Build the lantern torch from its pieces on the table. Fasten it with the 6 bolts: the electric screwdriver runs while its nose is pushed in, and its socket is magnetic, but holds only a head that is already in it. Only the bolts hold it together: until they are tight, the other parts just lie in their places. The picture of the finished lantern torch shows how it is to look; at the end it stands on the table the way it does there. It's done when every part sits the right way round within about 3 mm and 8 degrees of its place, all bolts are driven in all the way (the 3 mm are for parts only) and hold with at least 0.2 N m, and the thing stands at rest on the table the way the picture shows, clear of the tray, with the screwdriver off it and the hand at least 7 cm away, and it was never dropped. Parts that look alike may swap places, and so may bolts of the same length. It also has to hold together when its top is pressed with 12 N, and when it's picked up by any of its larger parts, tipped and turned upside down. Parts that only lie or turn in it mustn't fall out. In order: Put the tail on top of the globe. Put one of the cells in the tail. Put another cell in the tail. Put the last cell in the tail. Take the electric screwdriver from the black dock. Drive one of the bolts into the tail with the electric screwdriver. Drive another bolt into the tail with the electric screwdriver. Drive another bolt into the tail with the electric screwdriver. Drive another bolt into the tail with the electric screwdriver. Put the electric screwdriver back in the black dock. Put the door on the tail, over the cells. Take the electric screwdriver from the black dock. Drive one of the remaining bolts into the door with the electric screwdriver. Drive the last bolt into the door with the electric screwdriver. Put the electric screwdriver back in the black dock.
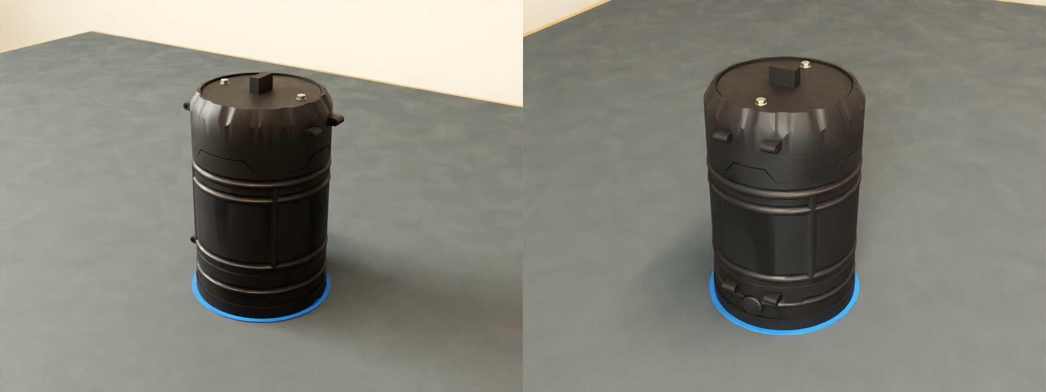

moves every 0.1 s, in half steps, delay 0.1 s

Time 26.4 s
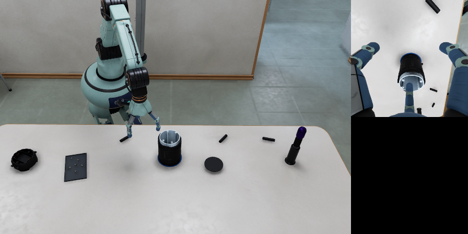C542 R462730493500600500566500575125t500430646i561535646m439535646e436629566

R402502489500520500500
R405506487500520500500
R408508488500520502500
R410508490500518502500
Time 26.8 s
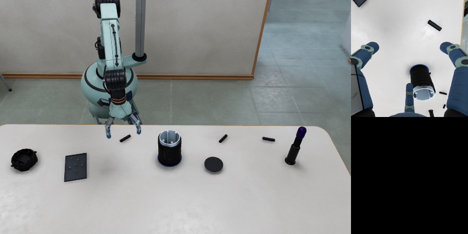C542 R442730490501600500576499565127t500429646i562536646m438536646e429627566

R410506490500518502500
R407508485500518502500t500499500i501500500m499500500
R403510483500516500500
R403512481500516500500
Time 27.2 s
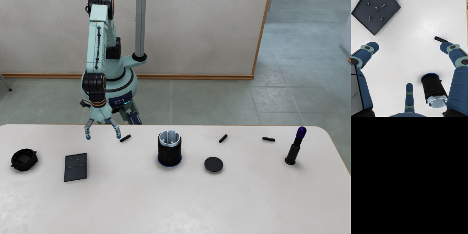C542 R422732487501600500584500554128t500428646i562536646m438536646e423627564

R403512483500516502500
R403512485500516502500
R403514487500516502500
R405516487500516502500
